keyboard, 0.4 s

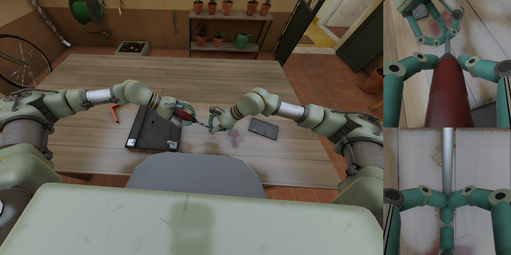R 92 527 323, -54 84 5, 48 26 84, 0, tips 0 -8 131, 7 4 131, -6 3 131. L -7 452 331, 82 57 -7, -11 4 -99, 25, tips 0 22 145, 17 -9 145, -18 -9 145. Base. Camera 1367, 0 85 53, 100 0 0

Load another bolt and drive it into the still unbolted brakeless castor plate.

L> a5 r3 w1 k3 q2 x15
